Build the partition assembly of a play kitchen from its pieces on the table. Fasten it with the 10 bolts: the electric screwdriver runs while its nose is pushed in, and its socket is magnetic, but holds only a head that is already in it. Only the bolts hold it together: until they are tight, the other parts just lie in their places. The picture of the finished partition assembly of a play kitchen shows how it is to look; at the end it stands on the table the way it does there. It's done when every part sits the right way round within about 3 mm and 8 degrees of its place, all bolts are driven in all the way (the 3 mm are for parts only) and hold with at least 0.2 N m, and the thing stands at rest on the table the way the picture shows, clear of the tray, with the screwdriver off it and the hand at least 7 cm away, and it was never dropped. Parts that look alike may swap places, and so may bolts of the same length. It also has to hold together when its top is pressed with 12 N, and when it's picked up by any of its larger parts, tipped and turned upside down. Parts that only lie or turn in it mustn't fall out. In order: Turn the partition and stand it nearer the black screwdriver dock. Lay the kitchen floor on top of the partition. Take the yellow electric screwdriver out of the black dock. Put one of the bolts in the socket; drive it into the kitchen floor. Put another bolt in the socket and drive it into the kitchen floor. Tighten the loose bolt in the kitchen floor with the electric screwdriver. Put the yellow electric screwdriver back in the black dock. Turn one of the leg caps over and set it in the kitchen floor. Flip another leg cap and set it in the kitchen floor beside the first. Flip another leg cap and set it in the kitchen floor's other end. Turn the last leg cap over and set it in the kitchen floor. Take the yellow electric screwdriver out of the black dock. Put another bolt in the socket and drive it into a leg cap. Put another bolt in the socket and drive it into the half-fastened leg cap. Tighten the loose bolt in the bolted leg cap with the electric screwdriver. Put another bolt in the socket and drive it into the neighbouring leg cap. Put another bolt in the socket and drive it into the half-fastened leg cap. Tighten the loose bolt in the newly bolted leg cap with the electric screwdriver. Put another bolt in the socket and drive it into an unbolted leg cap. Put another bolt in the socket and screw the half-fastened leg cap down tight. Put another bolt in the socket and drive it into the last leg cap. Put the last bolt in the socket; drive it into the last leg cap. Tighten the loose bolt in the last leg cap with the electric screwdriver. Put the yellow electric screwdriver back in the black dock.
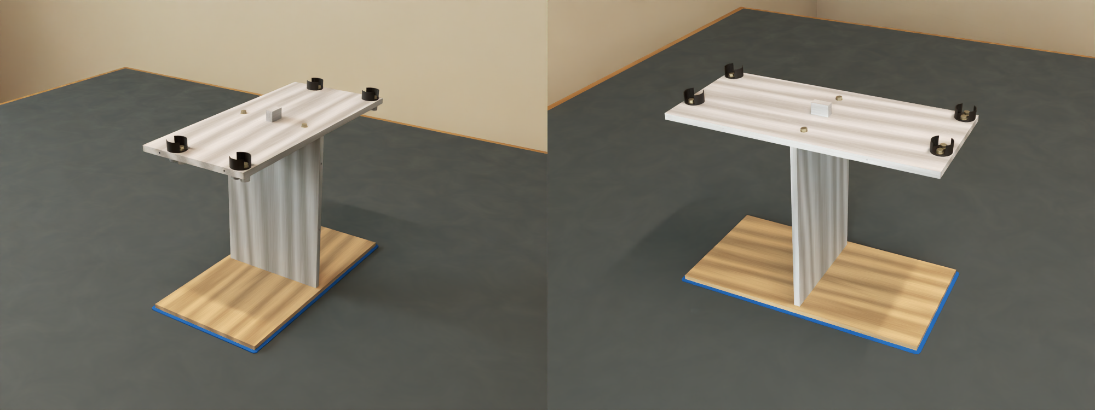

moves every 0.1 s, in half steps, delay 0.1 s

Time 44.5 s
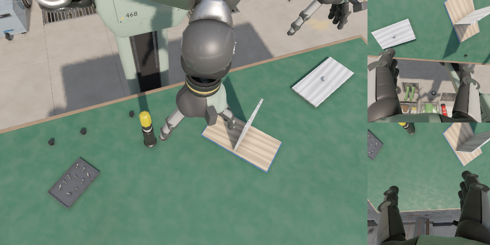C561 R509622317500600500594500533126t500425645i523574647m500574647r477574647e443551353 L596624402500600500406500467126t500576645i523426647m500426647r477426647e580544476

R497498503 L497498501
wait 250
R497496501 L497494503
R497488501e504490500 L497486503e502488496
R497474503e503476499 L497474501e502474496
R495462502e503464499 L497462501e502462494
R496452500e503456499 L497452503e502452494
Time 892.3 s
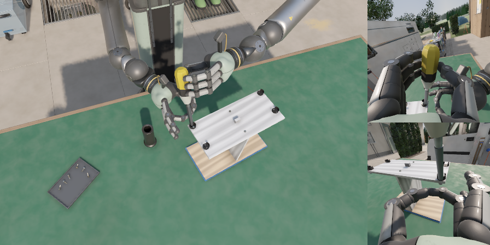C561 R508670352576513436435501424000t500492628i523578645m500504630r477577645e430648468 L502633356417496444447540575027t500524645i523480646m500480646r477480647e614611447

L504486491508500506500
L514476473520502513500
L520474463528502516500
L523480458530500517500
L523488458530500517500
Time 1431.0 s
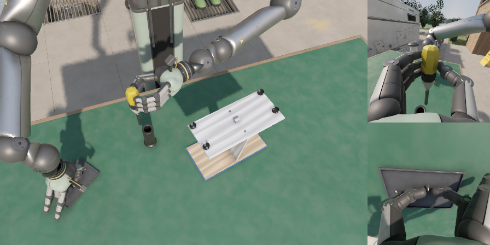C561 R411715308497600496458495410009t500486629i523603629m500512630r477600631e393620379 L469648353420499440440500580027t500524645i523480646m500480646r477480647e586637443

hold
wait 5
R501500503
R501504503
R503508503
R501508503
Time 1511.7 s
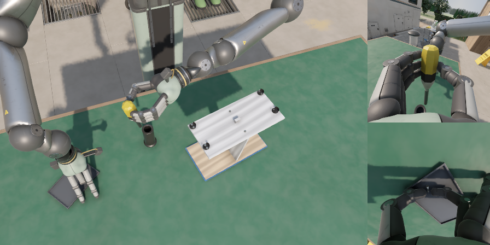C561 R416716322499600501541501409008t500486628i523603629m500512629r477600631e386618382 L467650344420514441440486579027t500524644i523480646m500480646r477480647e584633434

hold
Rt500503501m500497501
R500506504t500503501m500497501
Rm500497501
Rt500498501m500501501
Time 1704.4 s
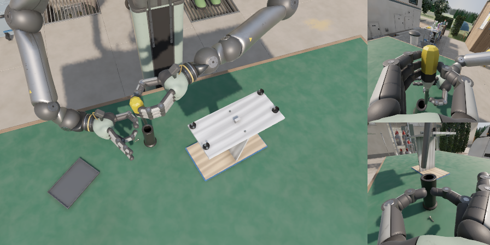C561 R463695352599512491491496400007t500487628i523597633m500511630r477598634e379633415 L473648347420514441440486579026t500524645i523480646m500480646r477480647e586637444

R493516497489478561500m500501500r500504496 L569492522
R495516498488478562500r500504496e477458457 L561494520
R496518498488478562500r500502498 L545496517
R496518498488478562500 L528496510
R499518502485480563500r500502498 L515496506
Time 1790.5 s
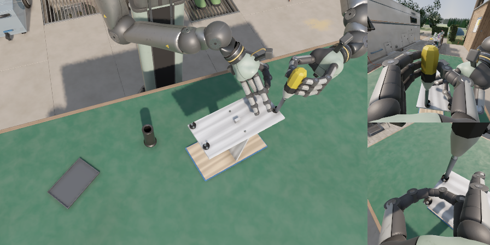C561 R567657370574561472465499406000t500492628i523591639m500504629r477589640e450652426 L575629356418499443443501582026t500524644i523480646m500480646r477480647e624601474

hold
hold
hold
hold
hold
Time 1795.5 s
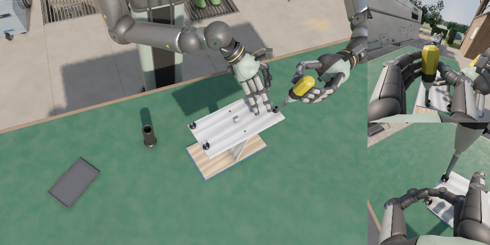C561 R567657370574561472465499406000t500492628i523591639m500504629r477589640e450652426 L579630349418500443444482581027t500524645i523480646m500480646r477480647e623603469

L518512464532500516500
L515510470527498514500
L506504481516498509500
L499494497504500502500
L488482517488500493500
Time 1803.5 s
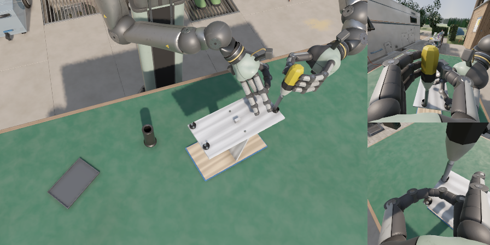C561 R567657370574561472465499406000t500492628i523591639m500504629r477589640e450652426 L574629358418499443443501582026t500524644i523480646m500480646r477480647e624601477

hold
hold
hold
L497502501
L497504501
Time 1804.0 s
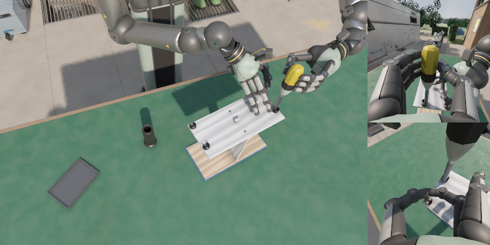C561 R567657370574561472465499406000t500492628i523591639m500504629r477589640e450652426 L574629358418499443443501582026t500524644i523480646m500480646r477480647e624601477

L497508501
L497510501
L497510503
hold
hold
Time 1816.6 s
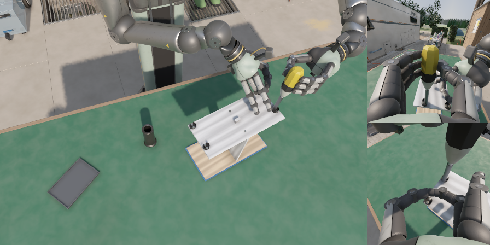C561 R567656370574561472465499406000t500492628i523591639m500504629r477589640e450652426 L575630357418499443443499583027t500524645i523479646m500480646r477480647e624602475

R452486494495500498500e475508511 L514502473523498512500
R438488492492502499500 L516504468529500515500
R429492488494502499500 L519508462532500516500
R425494487495500498500 L519512462531500518500
R422496488495500498500e473502532 L518512469528500516500
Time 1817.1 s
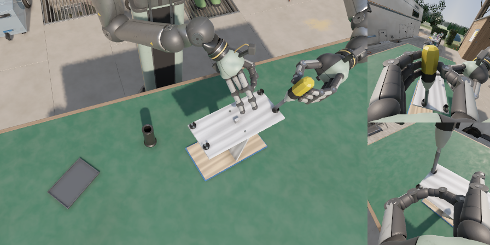C561 R551653367575559468464495407000t500492628i523591639m500504629r477589640e441654434 L580631348418502443445472579027t500524645i523480646m500480646r477480647e622605465

R421498487 L513508475521500511500
R422500488496500498500 L506500485515500506500
R421500487 L500490496505500502500
R421500487e459500484 L496478505495500496500
R421500487 L488468512490500493500e501502513
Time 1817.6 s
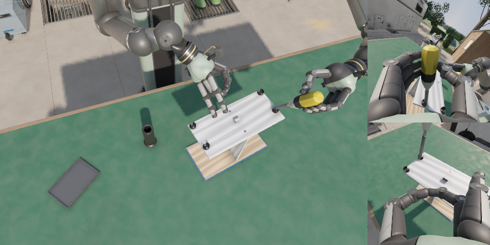C561 R533653364575556466464492407000t500492628i523591639m500504629r477589640e435655438 L582632343417503444448456574027t500524644i523479646m500480646r477480647e621605461

R423502486500498500500 L476466516488500493500
R423504486 L460472517487500494500
R423504486503498499500e418488468 L443478516490500498500
R423504486e405482467 L424486515494502499500
R420504483503498499500 L407492514
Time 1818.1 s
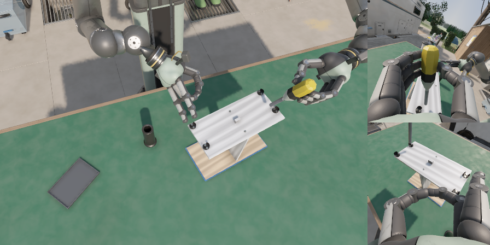C561 R509654360576556467465493407000t500492628i523591639m500504629r477589640e412652431 L572625347417502444446467578027t500524644i523479646m500480646r477480647e621608467

R421504485e410468482 L399498512499502502500
R424504489502498501500 L399502512499504502500
R423506491504500502500 L397504512497504501500e482526490
R422506490504500500500 L397510512497502501500
R423504491 L400514509496500500500
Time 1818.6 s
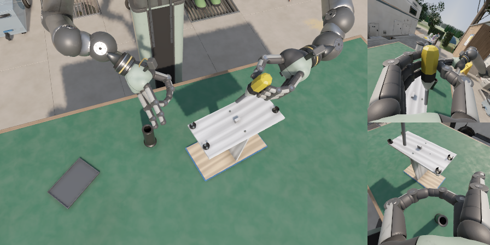C561 R490655356576557469466495406000t500492628i523591639m500504629r477589640e395646430 L547626350416500446449468580027t500524644i523479646m500480646r477480647e618614467

R424504489502500501500i500504497e432460505 L400518509493500497500
R424502489504500502500e426450500 L403520508492500494500
R423502491504500502500 L401526507492500494500
R421502492 L402530505490500493500
R423504492501502503500 L405530502488498493500
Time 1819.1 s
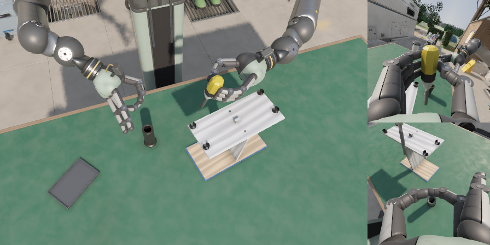C561 R469656353576559471466498406000t500492628i523592638m500504629r477589640e378635433 L520632351416500446448475582027t500524644i523479646m500480646r477480647e609624463

R429504493503502503500 L405532502486498492500e456538472
R440502493 L405536502486498492500
R452502494502500501500e468468503 L407536503486498492500
R466500498e467464501 L406534505487498490500
R481498503 L411530505489498491500
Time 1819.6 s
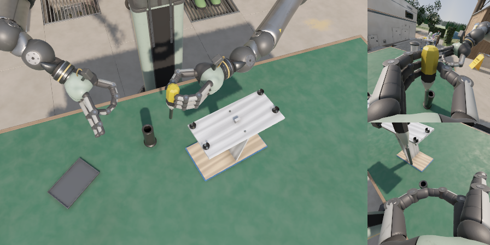C561 R451657350575560472465499406000t500492628i523593638m500504629r477589640e370628436 L494642351416499445445489583027t500524644i523479646m500480646r477480647e596635456

R495498502 L422528503490498493500
R501498503 L442520503492498494500
L462514503493498495500
L480506502
hold
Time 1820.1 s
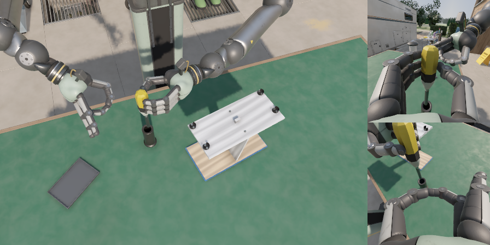C561 R449657350575561472465499406000t500492628i523593638m500504629r477589640e367625437 L475649351417499444444501583027t500524644i523480646m500480646r477480647e583642451

hold
hold
hold
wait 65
L500500504
L502506505
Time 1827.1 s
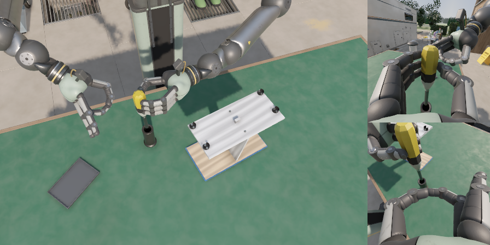C561 R449657350574561472465499406000t500492628i523593638m500504629r477589640e367625437 L474650351418500443443501582027t500524644i523480646m500480646r477480647e582642451

L504518506499500502500
L505532504
L504544506e494502499
L502552505
L503556503
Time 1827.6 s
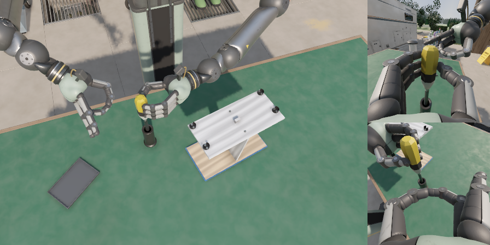C561 R449657350574561472465499406000t500492628i523593638m500504629r477589640e367625437 L474658352417499444444501583027t500524644i523480646m500480646r477480647e580643452

L501558503
L502552501
L501546503
L501538503
L501528503
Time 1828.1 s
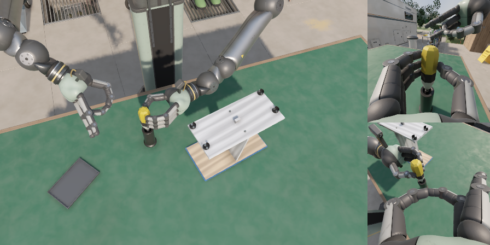C561 R449657350574561472465499406000t500492628i523593638m500504629r477589640e367625437 L474672352418499443443501582026t500524644i523480646m500480646r477480647e576645452

L501516503
L501508503
L501504503
hold
hold
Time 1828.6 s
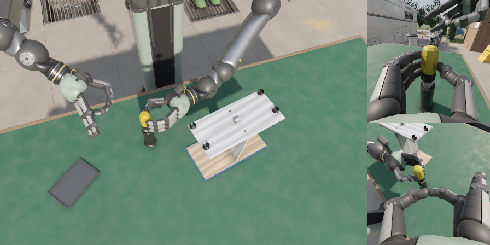C561 R449657350574561472465499406000t500492628i523593638m500504629r477589640e367625437 L474677352418499443443501582027t500524644i523479646m500480646r477480647e574646452

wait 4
Lt500485495i500509497m500507498r500509497
Lt500497500i500502500m500501500r500502500
Lt500501500i500499500m500499500r500499500
hold
L501498503t500500499i500499500m500499500r500499500
Lt500500499i500499500m500499500r500499500
Lt500503500i500496500m500496500r500496500
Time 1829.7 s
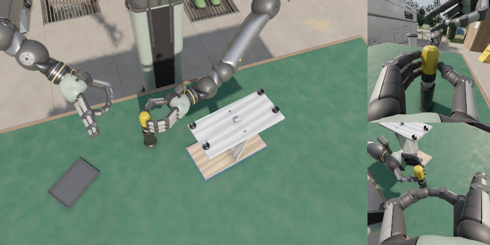C561 R449657350574561472465499406000t500492628i523593638m500504629r477589640e367625437 L474677352418499443443501582031t500526645i523478647m500478647r477478647e574646452

Lt500508500i500492500m500491500r500491500
Lt500512500i500489500m500489500r500488499
Li500490500m500489500r500489499
Lt500506500i500493500
hold
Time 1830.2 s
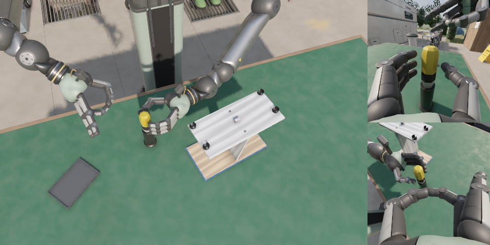C561 R449657350574561472465499406000t500492628i523593638m500504629r477589640e367625437 L474677352418499443443501582054t500537645i523466647m500465647r477465646e574646452

Lr500499500
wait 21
L505498504t500504500i500496500m500497500r500497500
L509498508t500507500i500493500m500493500r500493500
L518498514t500509500i500491500m500491500r500491500
L528498521i500493500
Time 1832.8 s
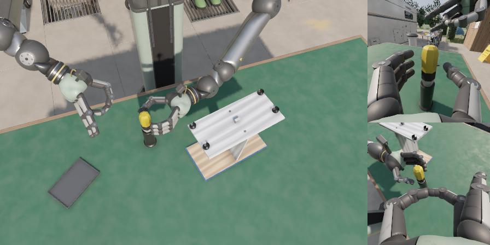C561 R449657350574561472465499406000t500492628i523593638m500504629r477589640e367625437 L475677353418499443443501582063t500541645i523460647m500460647r477460646e575646452

L542494529
L552488536e548486530
L557484545
L558480552
L554480561
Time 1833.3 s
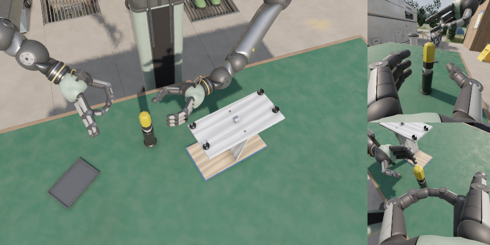C561 R449657350575561472465499406000t500492628i523593638m500504629r477589640e367625437 L490674364418499443443501582074t500546645i523455647m500455647r477455646e588642464

L548484571
L542492579
L537496584
L533498580
L525500572e530470546
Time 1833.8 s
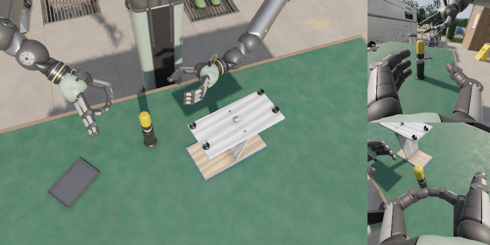C561 R449657350574561472465499406000t500492628i523593638m500504629r477589640e367625437 L500672382418499443443501582074t500546645i523455647m500455647r477455646e598636478

L519498556
L514498539
L507500523
L504500511
R499498502
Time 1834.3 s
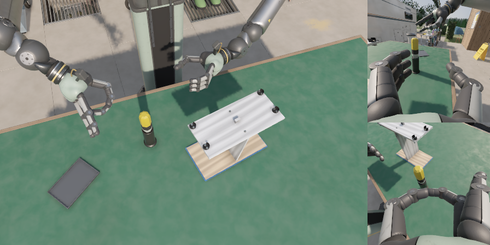C561 R449657350574561472465499406000t500492628i523593638m500504629r477589640e367625437 L504672394418499443443501582074t500546645i523455647m500455647r477455646e604630487

hold
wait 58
Ri500503498
Rt500498500i500504497m500502500r500506495
Rt500489502m500512502r500506496
Rt500482503i500504496m500522502r500513490
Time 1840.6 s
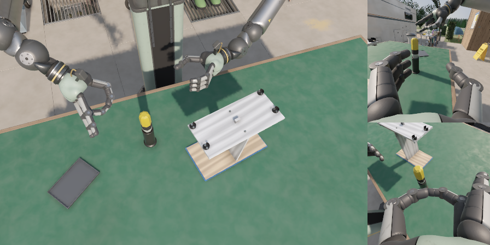C561 R449657350574561472465499406000t500490628i523596635m500506630r477590639e367625437 L504672394418499443443501582074t500546645i523455647m500455647r477455646e604630487

Rt500481501i500504496m500522501
Rm500515500r500508493
Rr500504496
Rr500503497
Rt500498500r500503498
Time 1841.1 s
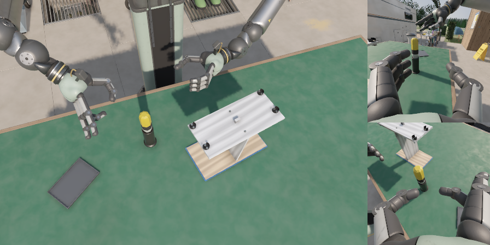C561 R449657350574561472465499406038t500472629i523595635m500528631r477599633e367625437 L504672394418499443443501582074t500546645i523455647m500455647r477455646e604630487

hold
Rr500504497
Rr500502498
hold
hold
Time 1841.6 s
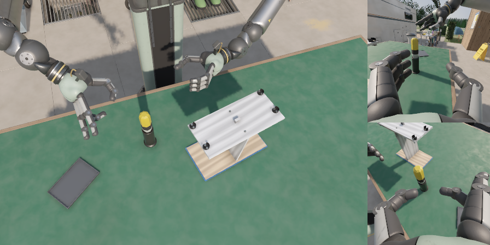C561 R449657350574561472465499406040t500470629i523595635m500528631r477602630e367625437 L504672394418499443443501582074t500546645i523455647m500455647r477455646e604630487

Rr500502498
Rr500503497
hold
hold
hold
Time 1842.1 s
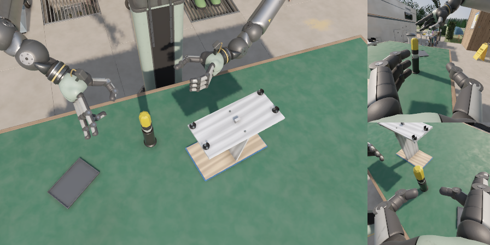C561 R449657350574561472465499406040t500470629i523595635m500528631r477600631e367625437 L504672394418499443443501582074t500546645i523455647m500455647r477455646e604630487

hold
hold
hold
hold
hold
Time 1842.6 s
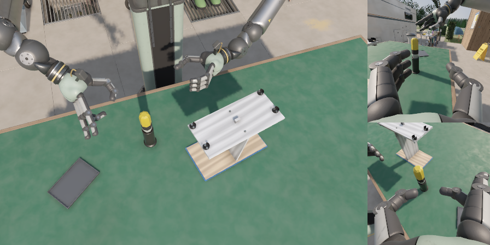C561 R449657350574561472465499406040t500470629i523595635m500528631r477600631e367625437 L504672394418499443443501582074t500546645i523455647m500455647r477455646e604630487

done
